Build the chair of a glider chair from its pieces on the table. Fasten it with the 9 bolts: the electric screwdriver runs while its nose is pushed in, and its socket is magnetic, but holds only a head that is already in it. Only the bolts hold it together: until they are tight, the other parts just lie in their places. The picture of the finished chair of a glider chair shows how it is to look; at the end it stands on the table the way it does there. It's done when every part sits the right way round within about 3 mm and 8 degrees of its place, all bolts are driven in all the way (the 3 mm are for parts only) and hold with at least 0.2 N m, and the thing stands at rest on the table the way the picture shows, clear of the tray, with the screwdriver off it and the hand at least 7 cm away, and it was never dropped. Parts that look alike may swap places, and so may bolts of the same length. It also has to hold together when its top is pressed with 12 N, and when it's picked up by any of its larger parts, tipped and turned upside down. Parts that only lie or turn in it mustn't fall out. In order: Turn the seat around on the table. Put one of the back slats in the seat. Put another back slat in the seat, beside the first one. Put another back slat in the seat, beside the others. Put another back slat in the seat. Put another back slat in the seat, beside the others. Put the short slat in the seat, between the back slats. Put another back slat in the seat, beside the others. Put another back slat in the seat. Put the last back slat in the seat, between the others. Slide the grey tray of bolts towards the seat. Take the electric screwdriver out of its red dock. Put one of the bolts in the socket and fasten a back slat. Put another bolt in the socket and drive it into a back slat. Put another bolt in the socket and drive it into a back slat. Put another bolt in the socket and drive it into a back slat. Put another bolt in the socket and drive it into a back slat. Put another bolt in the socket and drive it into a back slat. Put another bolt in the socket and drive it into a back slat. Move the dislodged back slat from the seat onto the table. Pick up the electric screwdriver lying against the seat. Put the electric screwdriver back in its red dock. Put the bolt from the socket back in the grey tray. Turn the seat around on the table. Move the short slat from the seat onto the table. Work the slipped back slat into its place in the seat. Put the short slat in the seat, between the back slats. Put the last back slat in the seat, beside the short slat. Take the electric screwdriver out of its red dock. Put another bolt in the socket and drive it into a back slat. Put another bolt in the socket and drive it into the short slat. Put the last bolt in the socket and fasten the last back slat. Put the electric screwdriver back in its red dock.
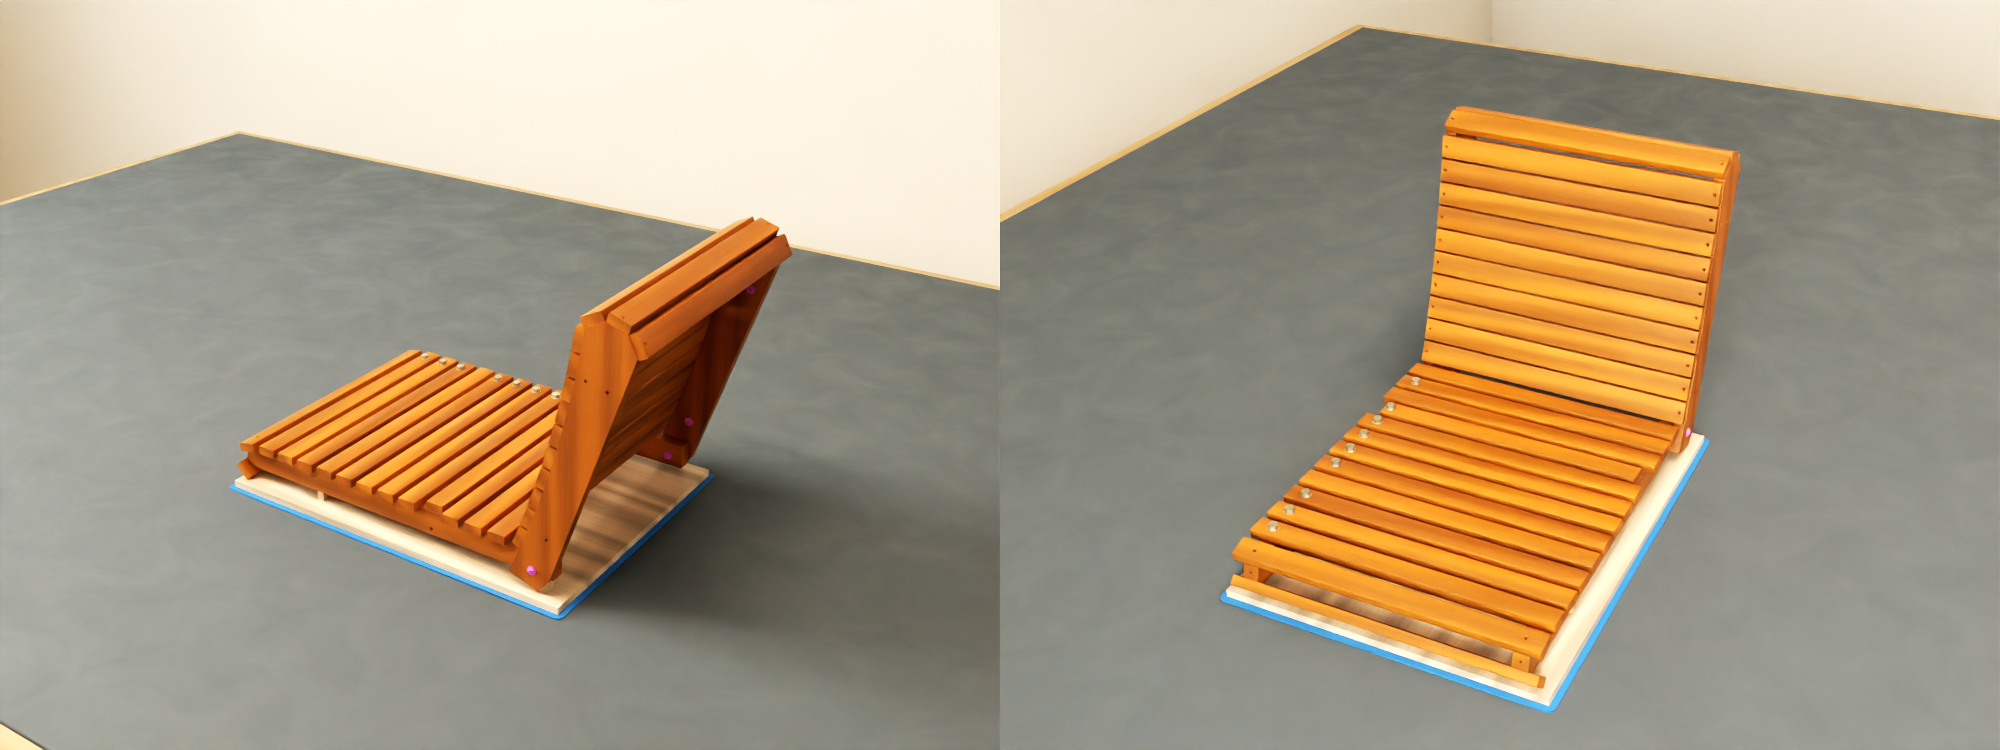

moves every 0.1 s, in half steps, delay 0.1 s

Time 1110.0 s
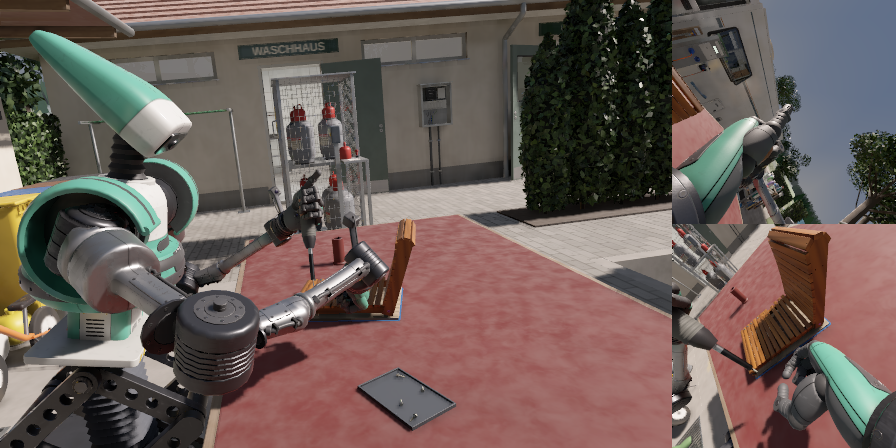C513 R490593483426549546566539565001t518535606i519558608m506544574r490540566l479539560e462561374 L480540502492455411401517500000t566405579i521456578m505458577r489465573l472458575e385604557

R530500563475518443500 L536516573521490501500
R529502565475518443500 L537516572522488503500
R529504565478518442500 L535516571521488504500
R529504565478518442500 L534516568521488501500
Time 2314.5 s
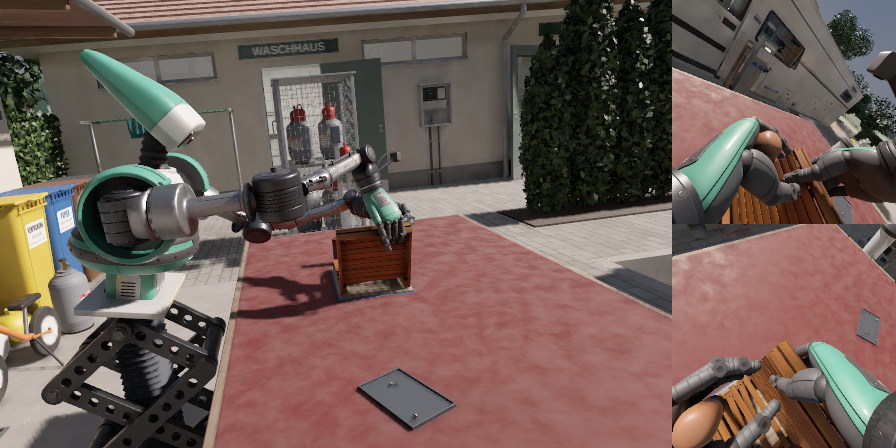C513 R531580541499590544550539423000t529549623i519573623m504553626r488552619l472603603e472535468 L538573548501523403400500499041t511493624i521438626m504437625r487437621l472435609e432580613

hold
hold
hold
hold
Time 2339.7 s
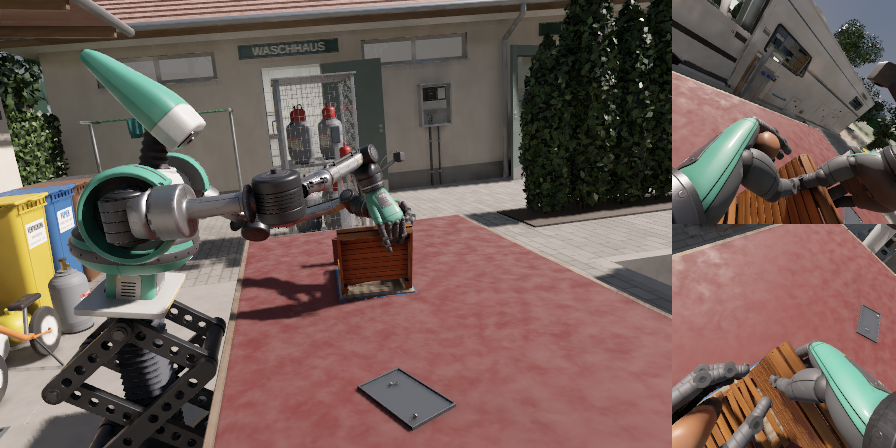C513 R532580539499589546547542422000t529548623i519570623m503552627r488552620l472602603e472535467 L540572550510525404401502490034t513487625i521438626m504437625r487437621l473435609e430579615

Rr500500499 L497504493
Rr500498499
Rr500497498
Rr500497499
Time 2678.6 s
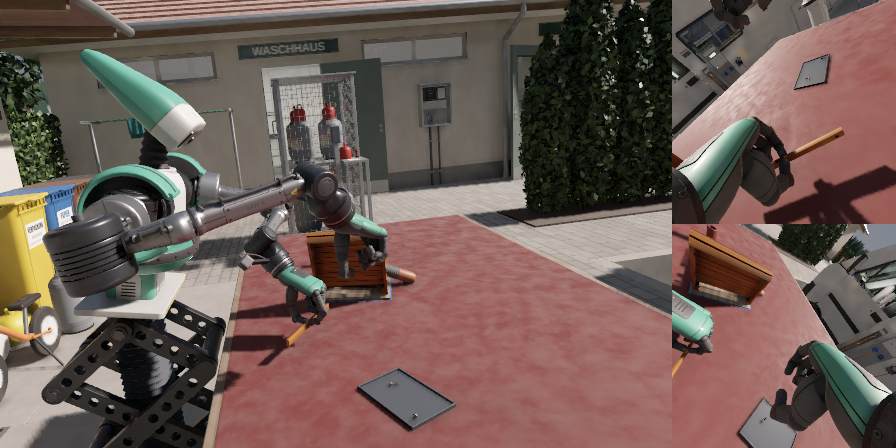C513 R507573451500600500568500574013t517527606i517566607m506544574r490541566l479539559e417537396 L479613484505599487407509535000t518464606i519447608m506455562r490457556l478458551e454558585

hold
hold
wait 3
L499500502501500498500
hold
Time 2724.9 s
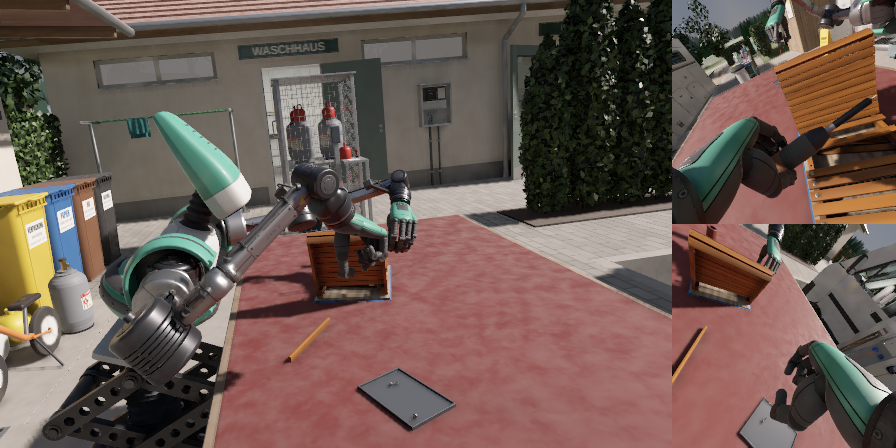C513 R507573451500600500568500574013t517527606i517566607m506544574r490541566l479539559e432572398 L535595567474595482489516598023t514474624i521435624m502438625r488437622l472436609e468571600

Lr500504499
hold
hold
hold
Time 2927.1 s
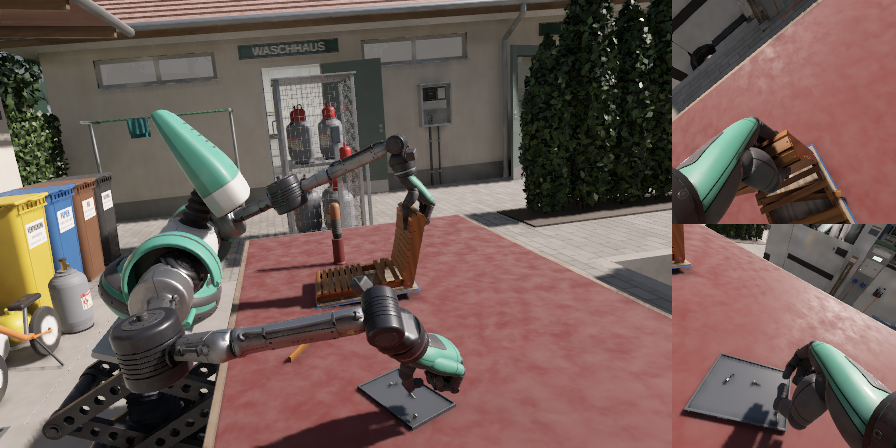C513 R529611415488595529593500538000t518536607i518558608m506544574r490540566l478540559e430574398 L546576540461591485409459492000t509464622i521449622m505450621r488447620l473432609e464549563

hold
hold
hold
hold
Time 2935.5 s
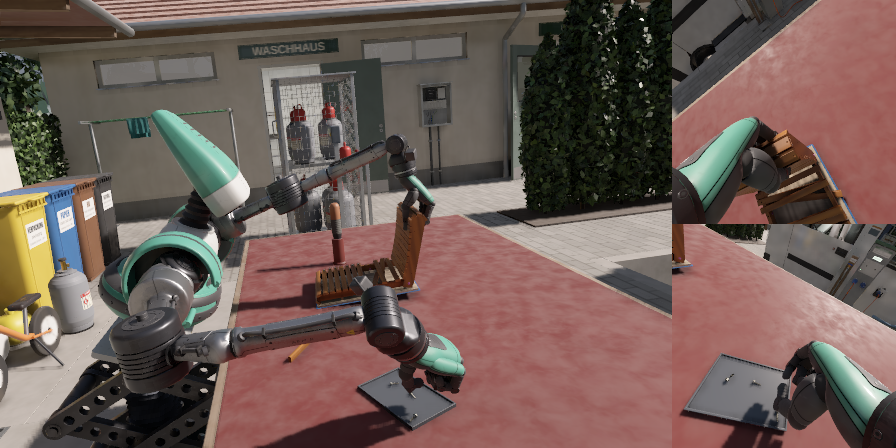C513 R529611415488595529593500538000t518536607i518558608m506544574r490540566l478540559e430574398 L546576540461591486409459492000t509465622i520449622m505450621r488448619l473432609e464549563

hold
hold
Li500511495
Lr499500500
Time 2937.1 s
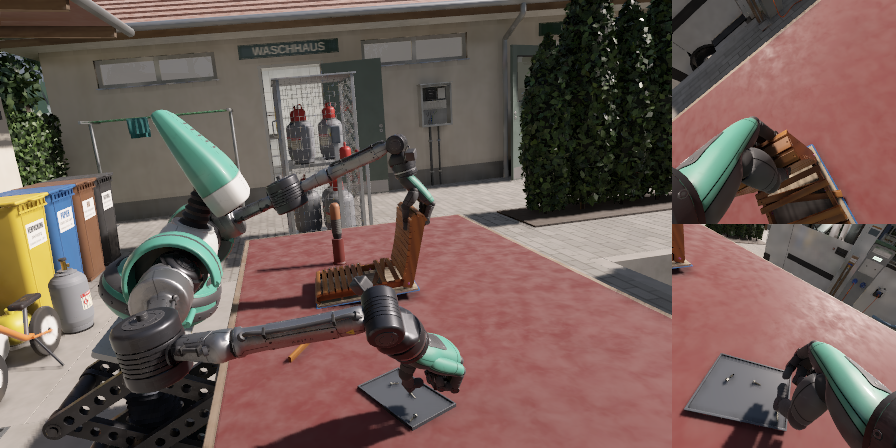C513 R529611415488595529593500538000t518536607i518558608m506544574r490540566l478540559e430574398 L546576540461591486409459492000t509465622i520449622m505450621r488448620l473432609e464549563

hold
hold
hold
hold
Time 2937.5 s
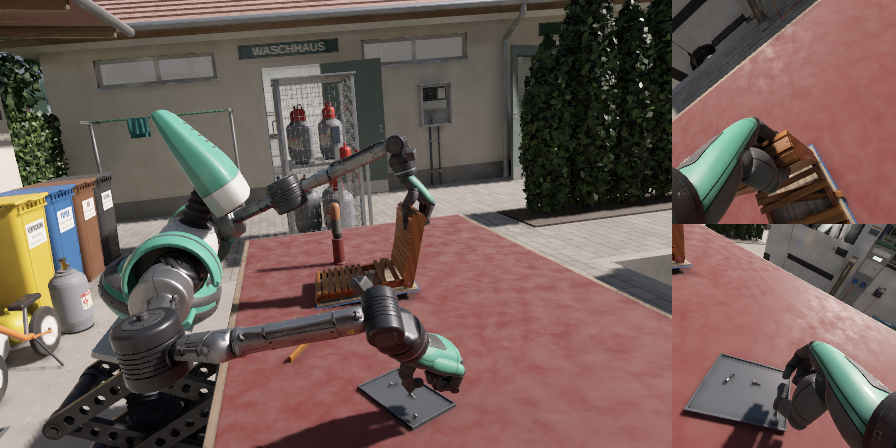C513 R529611415488595529593500538000t518536607i518558608m506544574r490540566l478540559e430574398 L546576540461591486409459492000t509465622i520449623m505450621r488448620l473432609e464549563

hold
hold
hold
hold
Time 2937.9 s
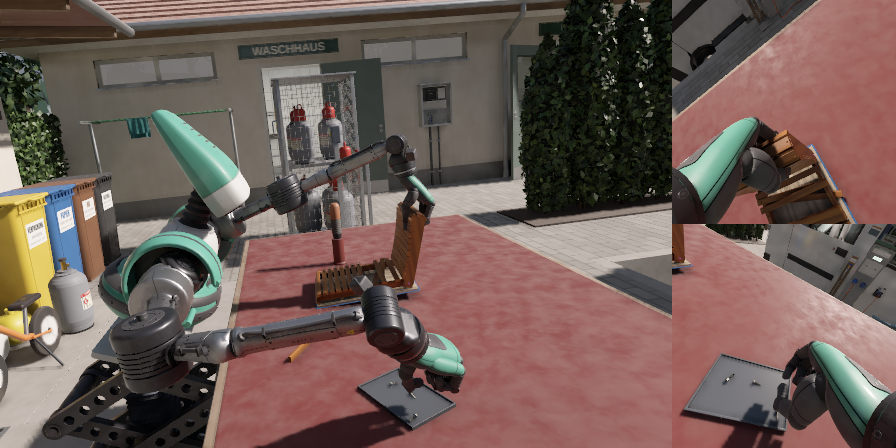C513 R529611415488595529593500538000t518536607i518558608m506544574r490540566l478540559e430574398 L546576540461591486409459492000t509465622i520449623m505450621r488448620l473432609e464549563

hold
Lt507465483
hold
hold
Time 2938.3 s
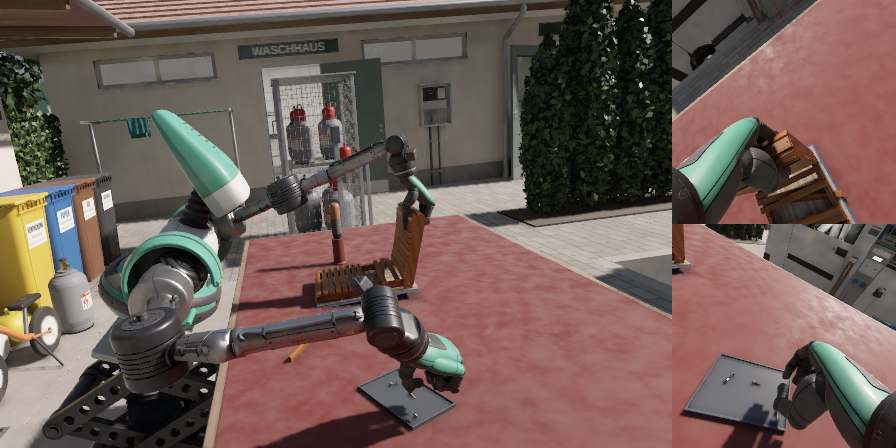C513 R529611415488595529593500538000t518536607i518558608m506544574r490540566l478540559e430574398 L546576540461591486409459492000t509465622i520449623m505450621r488448620l473432609e464549563

hold
hold
hold
hold
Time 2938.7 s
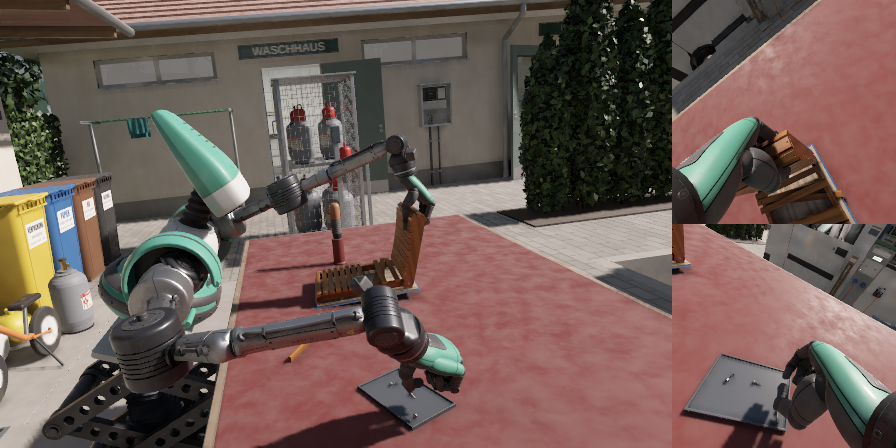C513 R529611415488595529593500538000t518536607i518558608m506544574r490540566l478540559e430574398 L546576540461591486409459492000t509465622i520449622m505450621r488448620l473432609e464549563

hold
Lm501514491
hold
hold
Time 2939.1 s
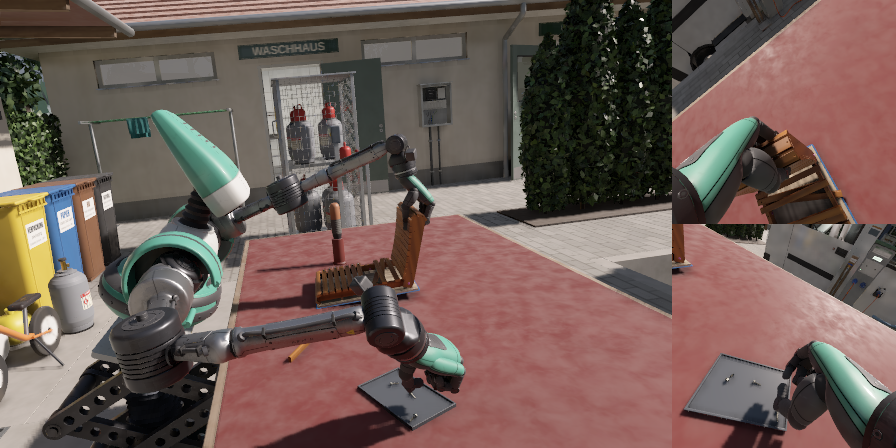C513 R529611415488595529593500538000t518536607i518558608m506544574r490540566l478540559e430574398 L546576540461591486409459492000t509465622i520449622m504450621r488448620l473432609e464549563

hold
hold
hold
hold
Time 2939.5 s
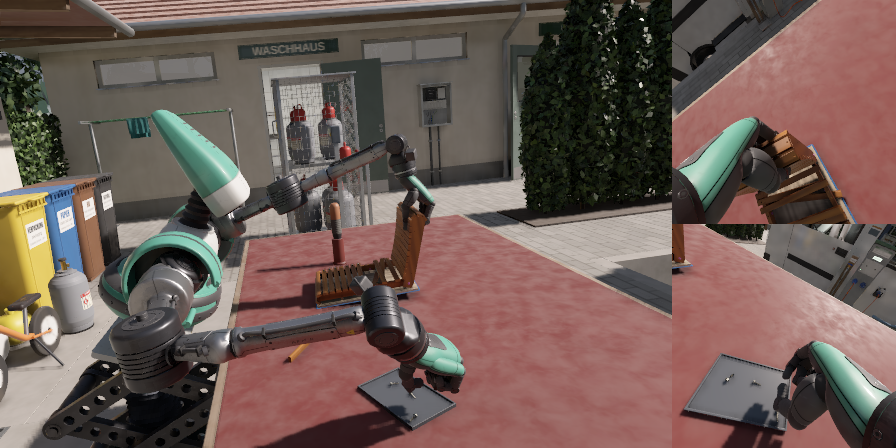C513 R529611415488595529593500538000t518536607i518558608m506544574r490540566l478540559e430574398 L546576540461591485409459492000t508465622i520449622m504450621r488448620l473432609e464549563

hold
hold
hold
hold
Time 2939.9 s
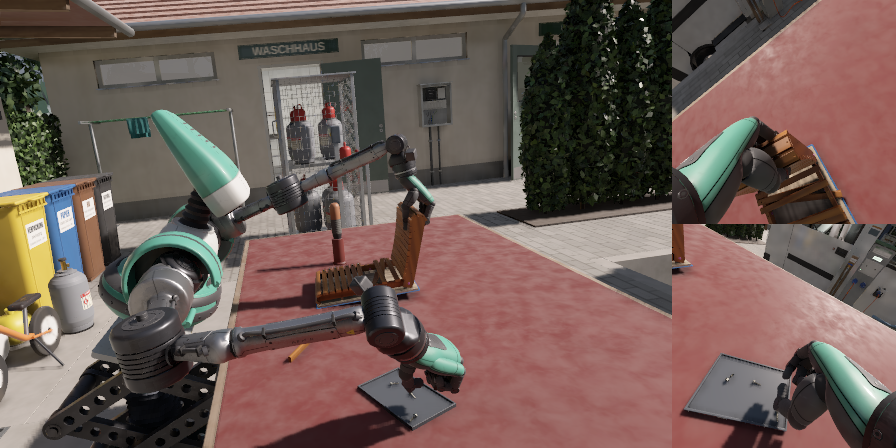C513 R529611415488595529593500538000t518536607i518558608m506544574r490540566l478540559e430574398 L546576540461591485409459492000t508465622i520449622m504450621r488448620l473432609e464549563

hold
hold
hold
hold
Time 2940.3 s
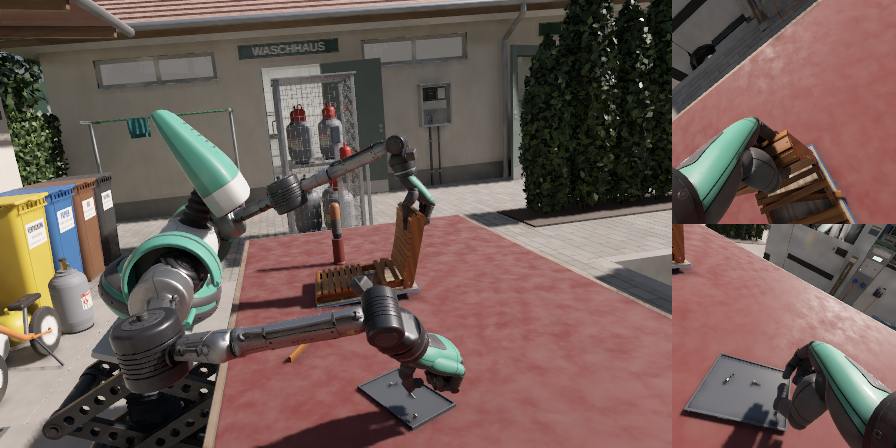C513 R529611415488595529593500538000t518536607i518558608m506544574r490540566l478540559e430574398 L546576540461591485409459492000t508465622i520449622m504450621r488448620l473432609e464549563

hold
hold
hold
hold
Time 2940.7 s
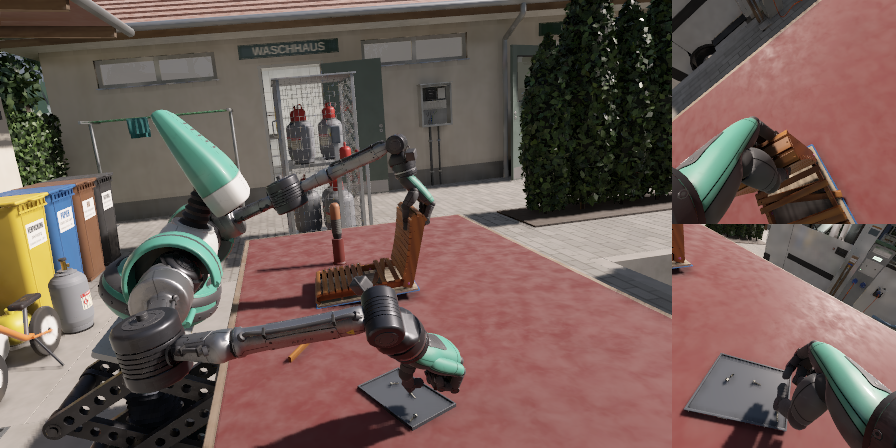C513 R529611415488595529593500538000t518536607i518558608m506544574r490540566l478540559e430574398 L546576540461591485409459492000t508465622i520449622m504450621r488448620l473432609e464549563

hold
hold
hold
hold
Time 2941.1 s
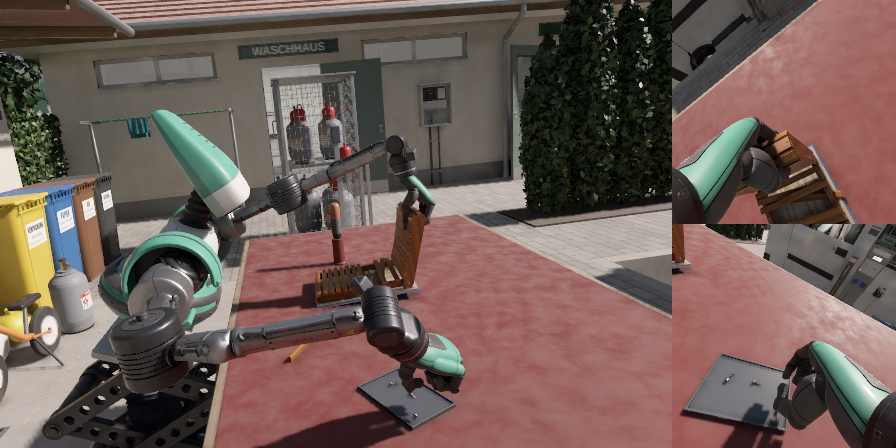C513 R529611415488595529593500538000t518536607i518558608m506544574r490540566l478540559e430574398 L546576540461591485409459492000t508465622i520449622m504450621r488448620l473432609e464549563

hold
hold
hold
hold
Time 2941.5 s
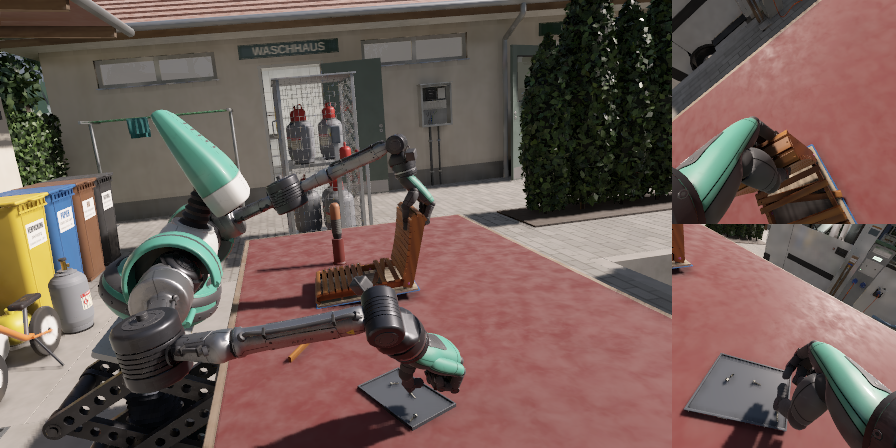C513 R529611415488595529593500538000t518536607i518558608m506544574r490540566l478540559e430574398 L546576540461591485409459492000t508465622i520449622m504450621r488448620l473432609e464549563

hold
hold
hold
hold
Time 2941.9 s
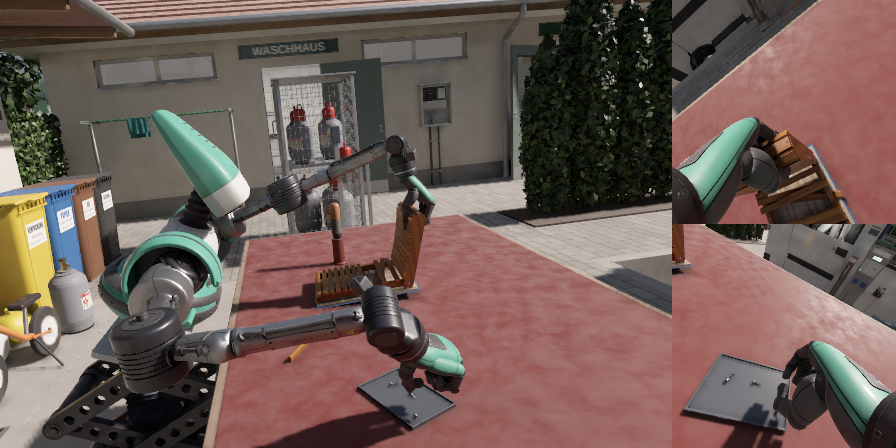C513 R529611415488595529593500538000t518536607i518558608m506544574r490540566l478540559e430574398 L546576540461591485409459492000t508465622i520449622m504450621r488448620l473432609e464549563

hold
hold
hold
hold
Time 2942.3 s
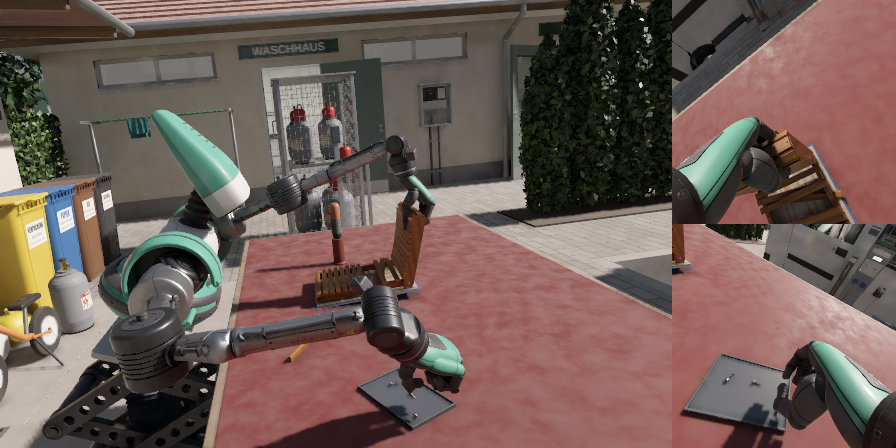C513 R529611415488595529593500538000t518536607i518558608m506544574r490540566l478540559e430574398 L546576540461591485409459492000t508465622i520449622m504450621r488448620l473432609e464549563

hold
hold
hold
hold
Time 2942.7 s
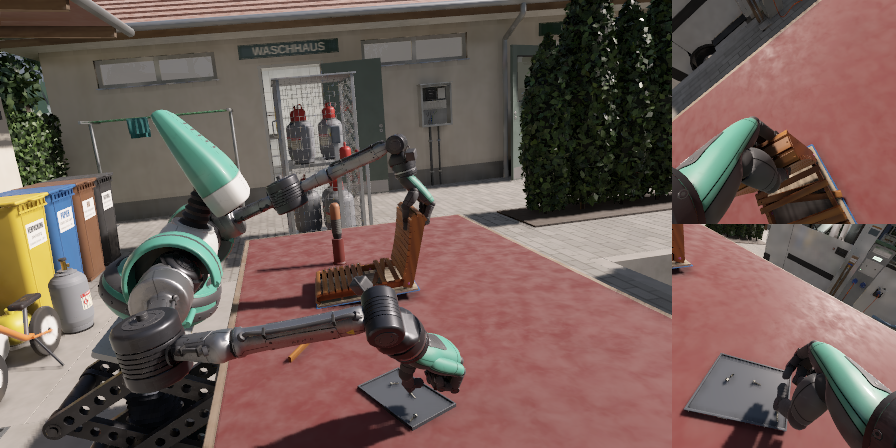C513 R529611415488595529593500538000t518536607i518558608m506544574r490540566l478540559e430574398 L546576540461591485409459492000t508465622i520449622m504450621r488448620l473432609e464549563

hold
hold
hold
hold
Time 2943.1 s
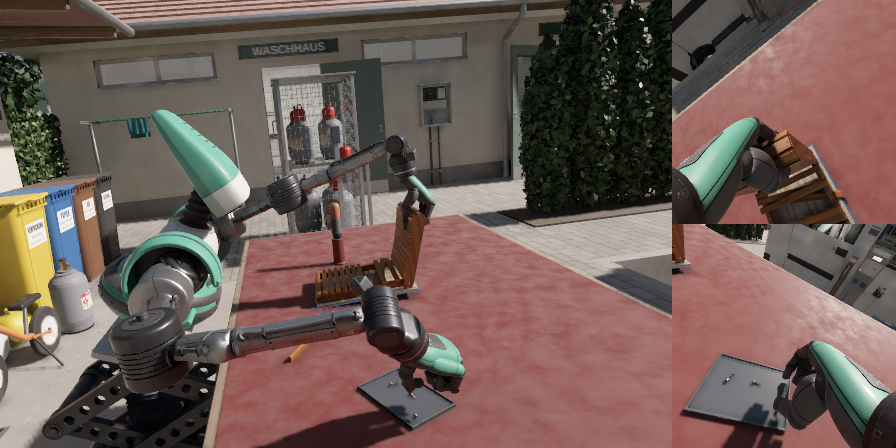C513 R529611415488595529593500538000t518536607i518558608m506544574r490540566l478540559e430574398 L546576540461591485409459492000t508465622i520449622m504450621r488448620l473432609e464549563

hold
hold
hold
hold
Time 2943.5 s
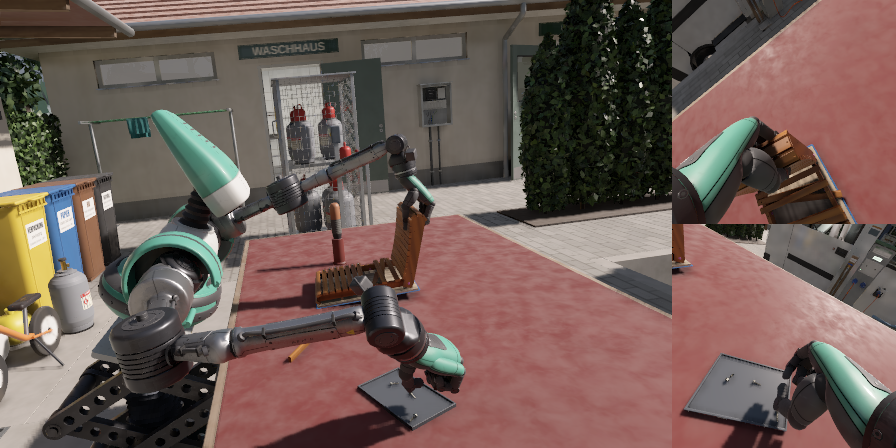C513 R529611415488595529593500538000t518536607i518558608m506544574r490540566l478540559e430574398 L546576540461591485409459492000t508465622i520449622m504450621r488448620l473432609e464549563

Ll500501499
hold
L497496501500500500500e505498522
L496496499
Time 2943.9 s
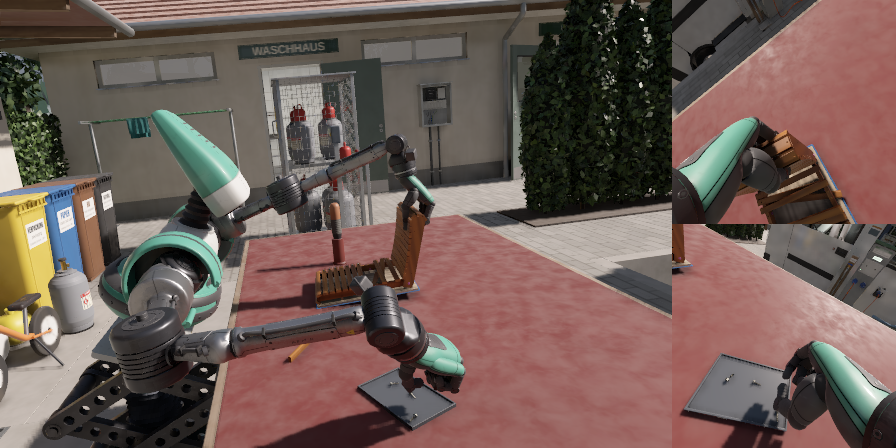C513 R529611415488595529593500538000t518536607i518558608m506544574r490540566l478540559e430574398 L546576540461591485409459492000t508465622i520449622m504450621r488448620l473433608e464549563

L492498502
L486500500
L482500502
L481498500499500502500
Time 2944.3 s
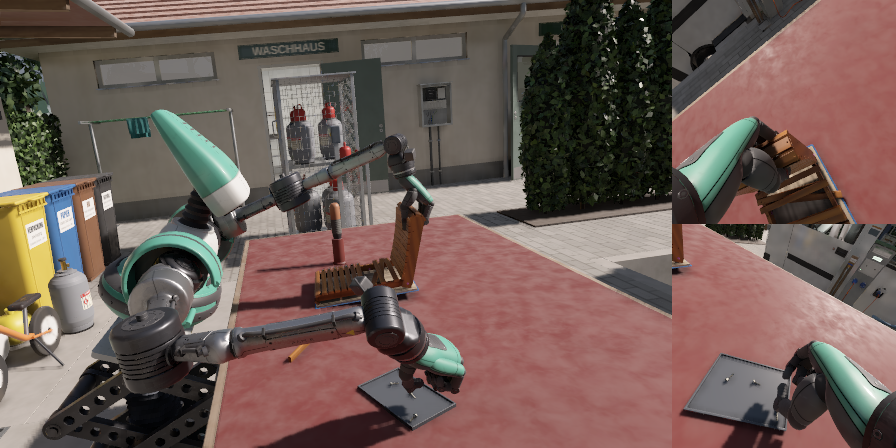C513 R529611415488595529593500538000t518536607i518558608m506544574r490540566l478540559e430574398 L545576540461591486409460492000t508465622i520449622m504450621r488448620l473433608e466549574

L479498499
L477500499e498496544
L476500501
L474498500
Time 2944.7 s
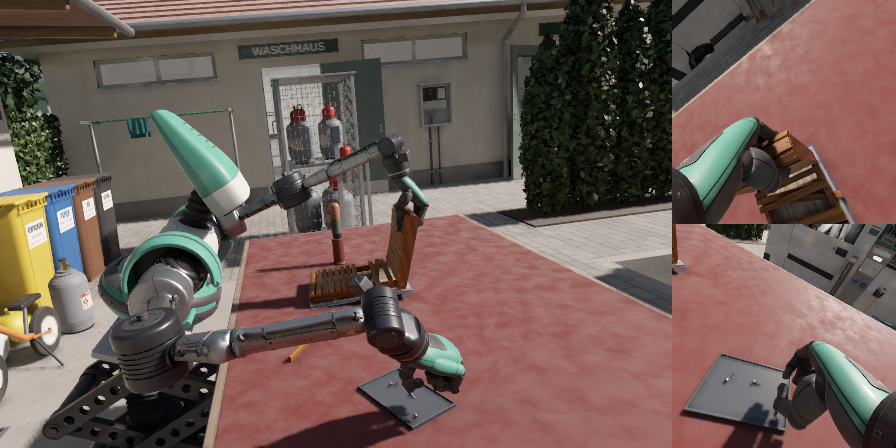C513 R529611415488595529593500538000t518536607i518558608m506544574r490540566l478540559e430574398 L541576540460591486409459492000t508465623i520450622m504450621r488448620l473433608e466549582

L473498497
L472500499
L474500500499498502500
L474500500
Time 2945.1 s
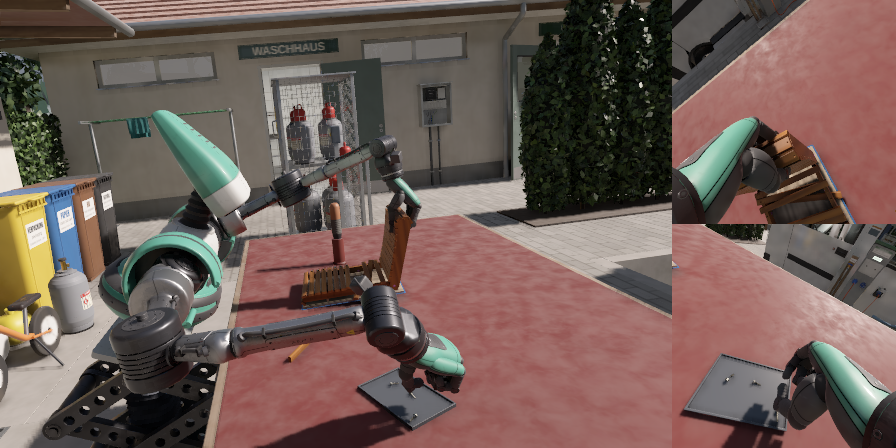C513 R529611415488595529593500538000t518536607i518558608m506544574r490540566l478540559e430575398 L536576540460591485409459492000t508465623i520450622m504450621r488448620l473433608e465549590

L477500499
L479498499500500500500
L481498500
L484498499
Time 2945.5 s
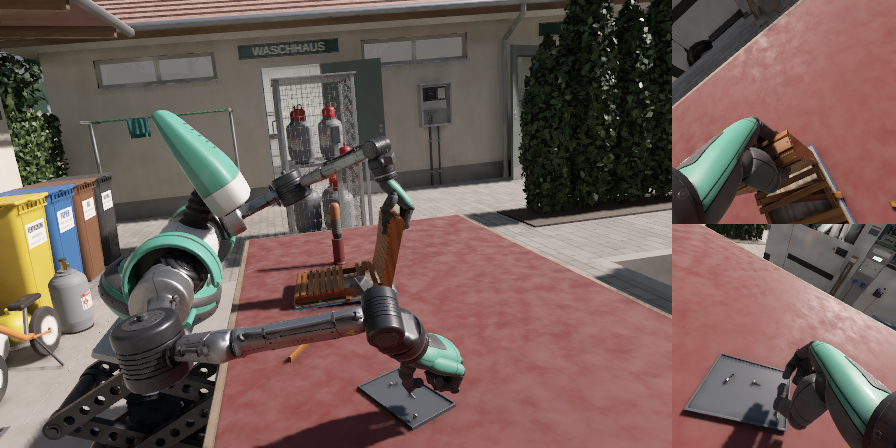C513 R529611415488595529593500538000t518536607i518558608m506544574r490540566l478540559e430575398 L532577540459590485410458492000t508465623i520450622m504450621r488448620l473433608e464549594

L488498500
L493498500
Ll499500501
L497498501
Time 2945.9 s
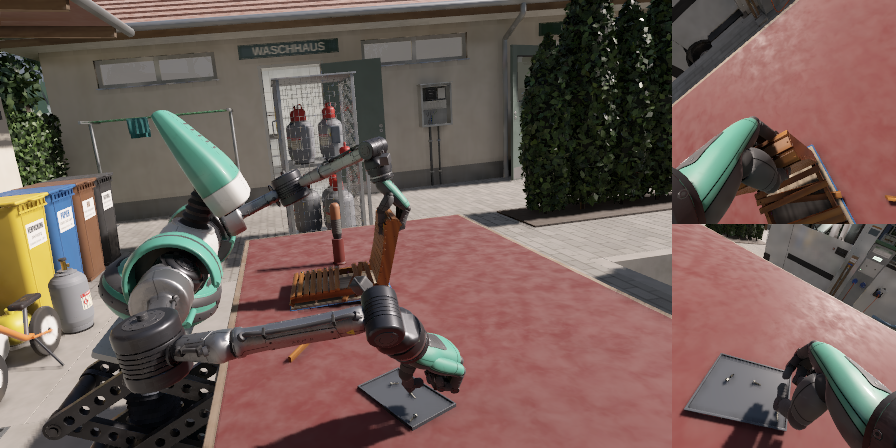C513 R529611415488595529593500538000t518536607i518558608m506544574r490540566l478540559e430575398 L529577539459590485410458493000t508465623i520450622m504450621r488448620l473433608e464550596

hold
Ll500502500
hold
L497498501500498500500
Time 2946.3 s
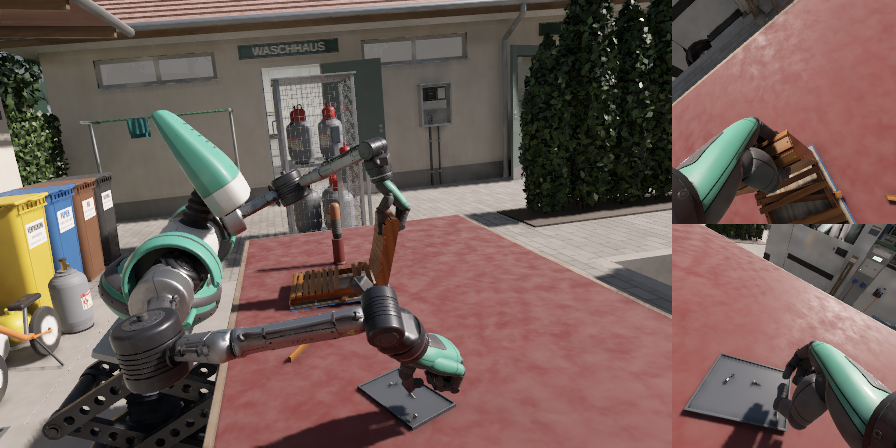C513 R529611415488595529593500538000t518536607i518558608m506544574r490540566l478540559e430575398 L529577539459590485410458493000t508465623i520450622m504450621r488448620l472432609e464550596

hold
hold
L498496499
Ll501502500
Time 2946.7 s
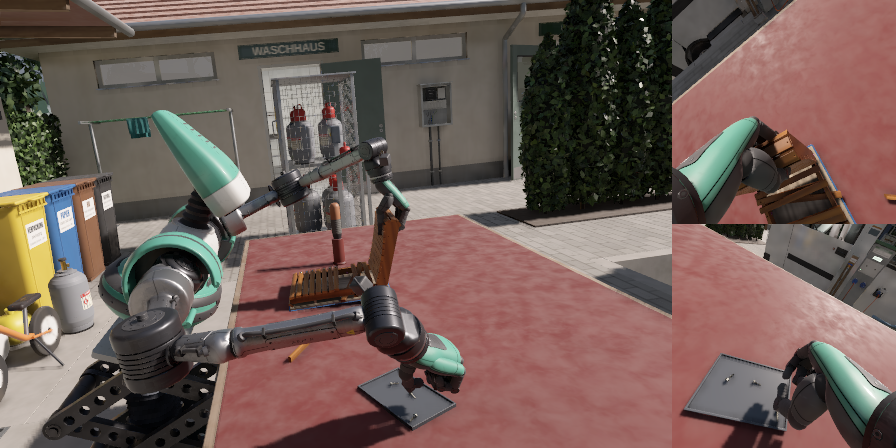C513 R529611415488595529593500538000t518536607i518558608m506544574r490540566l478540559e430575398 L529577540459590485410457492000t508465623i520450622m504450621r488448620l472433609e464550597

hold
hold
hold
hold
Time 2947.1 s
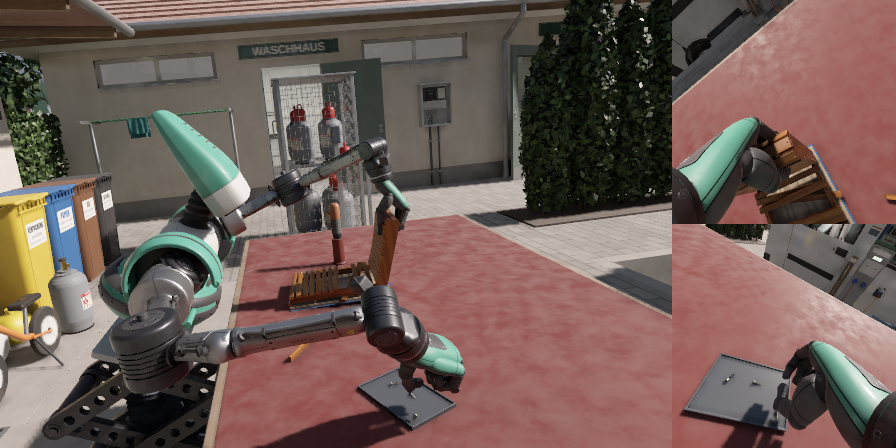C513 R529611415488595529593500538000t518536607i518558608m506544574r490540566l478540559e430575398 L529577539459590485410457492000t508465623i520450622m504450621r488448620l472433609e464550597

hold
hold
hold
hold
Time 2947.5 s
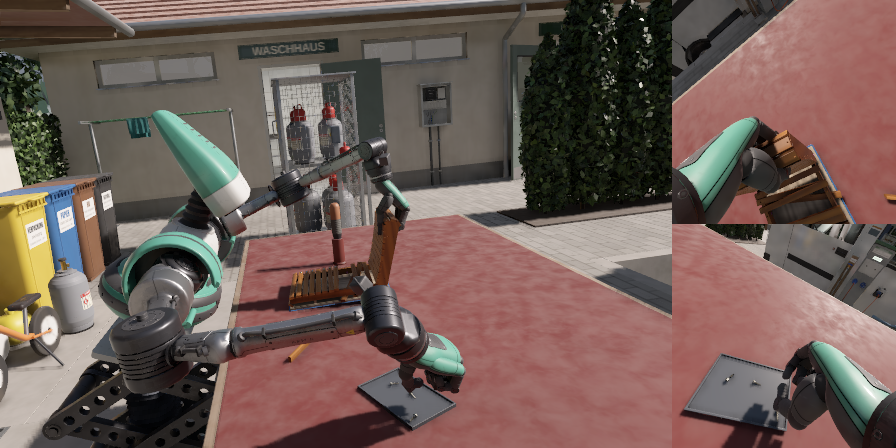C513 R529611415488595529593500538000t518536607i518558608m506544574r490540566l478540559e430575398 L529577539459590485410457492000t508465623i520450622m504450621r488448620l472433609e464550597

hold
hold
hold
hold
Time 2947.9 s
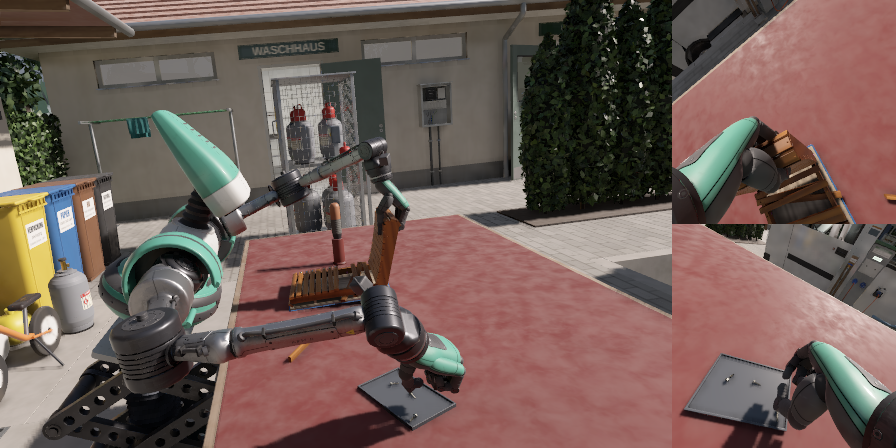C513 R529611415488595529593500538000t518536607i518558608m506544574r490540566l478540559e430575398 L529577539459590485410457492000t508465623i520450622m504450621r488448620l472433609e464550597

hold
hold
hold
hold
